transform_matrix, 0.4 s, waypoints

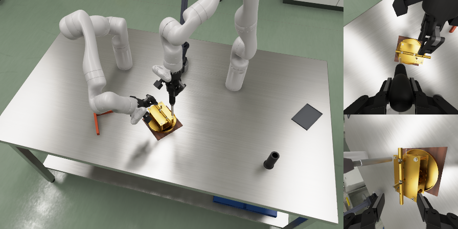R 436 -42 159, -55 37 -75, 56 -50 -66, 60. L 409 61 299, 1 -2 -100, -50 -87 1, 34. Camera 1139 258 1235, -54 -15 -83, -25 97 -1
right matrix: 0.619 0.558 -0.553 0.436 0.782 -0.500 0.372 -0.042 -0.068 -0.663 -0.746 0.159; gripper: 0.060
left matrix: 0.867 -0.498 0.013 0.409 -0.498 -0.867 -0.018 0.061 0.020 0.009 -1.000 0.299; gripper: 0.034

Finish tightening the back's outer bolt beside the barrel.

right matrix: 0.619 0.558 -0.553 0.436 0.782 -0.500 0.372 -0.041 -0.068 -0.663 -0.746 0.159
left matrix: 0.866 -0.499 0.013 0.370 -0.499 -0.866 -0.017 0.021 0.020 0.009 -1.000 0.313; gripper: 0.024
